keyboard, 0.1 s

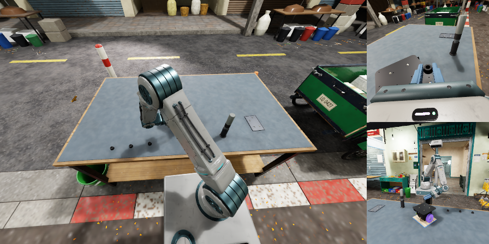R -9 591 511, 81 39 45, 49 0 -87, 24. Base. Camera 756, 0 78 62, 100 0 0

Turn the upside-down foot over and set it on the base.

> f7 x23
